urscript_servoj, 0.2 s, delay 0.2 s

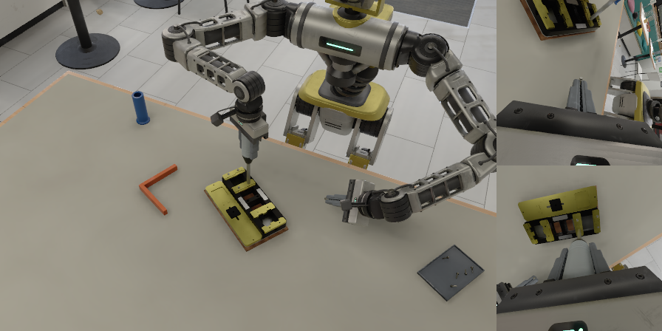R joints 90 40 -86 111 -89 94 -79, 402 -130 942, 0 0 -100, -49 -87 0, 38. L joints 56 52 -74 94 -57 66 -40, 389 115 846, -26 -76 -60, -81 -17 56, 2. Torso joints 378. Base. Camera 1163 249 1799, -61 -30 -74, -45 89 0
servoj([1.5645, 0.6895, -1.5003, 1.9394, -1.5504, 1.6356, -1.3766]) # right
rq_move(168) # right
servoj([0.9794, 0.9026, -1.2874, 1.6429, -1.0033, 1.1590, -0.6897]) # left
rq_move(251) # left
set_torso([0.378])
set_base([0.000, 0.000, 0.0000])

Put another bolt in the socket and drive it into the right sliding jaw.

servoj([1.5554, 0.6924, -1.5061, 1.9399, -1.5596, 1.6252, -1.3708]) # right
rq_move(191) # right
servoj([0.7710, 0.6956, -1.1043, 1.5059, -0.8205, 1.1746, -1.3799]) # left
rq_move(254) # left
set_base([0.000, 0.000, 0.0003])
